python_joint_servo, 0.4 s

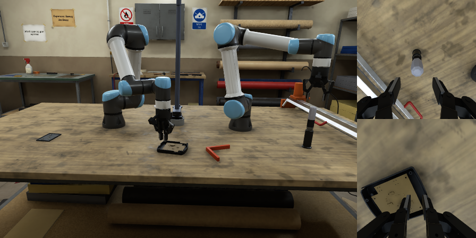R joints 31 15 117 133 91 -114, 428 -51 830, 1 0 -100, -57 -82 0, 22. L joints -63 -12 111 99 90 -93, 362 714 1034, 0 0 -100, -50 -87 0, 60. Camera 1589 66 1260, -96 -3 -28, -4 100 1
right.servo_j([0.535, 0.267, 2.043, 2.321, 1.590, -1.996])
right.gripper.move(0.022)
left.servo_j([-1.095, -0.207, 1.944, 1.736, 1.572, -1.619])
left.gripper.move(0.060)

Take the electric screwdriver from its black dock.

right.servo_j([0.373, 0.106, 2.231, 2.338, 1.591, -1.667])
left.servo_j([-1.094, -0.207, 1.945, 1.737, 1.573, -1.618])
